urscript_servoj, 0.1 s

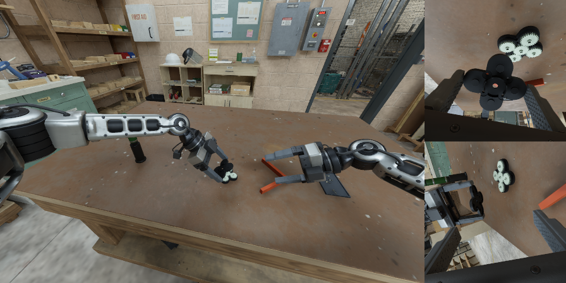R joints 53 65 -60 102 -52 52 18, 452 -164 121, 16 86 -48, 1 -49 -87, 101. L joints 92 32 -103 91 -60 46 -59, 477 1 93, 0 -64 -77, 97 -18 15, 83. Torso joints 315. Base. Camera 128 7 445, 82 6 -57, 8 -100 0
servoj([0.9266, 1.1380, -1.0477, 1.7885, -0.9072, 0.9079, 0.3166]) # right
rq_move(20) # right
servoj([1.6055, 0.5591, -1.7985, 1.5820, -1.0482, 0.8054, -1.0380]) # left
rq_move(62) # left
set_torso([0.315])
set_base([0.000, 0.000, 0.0000])

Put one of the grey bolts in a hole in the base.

servoj([1.0702, 1.1437, -1.0920, 1.6880, -1.0564, 1.1089, 0.4234]) # right
rq_move(28) # right
servoj([1.7193, 0.3596, -1.9023, 1.4255, -1.1206, 0.9698, -0.9405]) # left
rq_move(85) # left
set_torso([0.313])
set_base([0.000, 0.000, 0.0002])
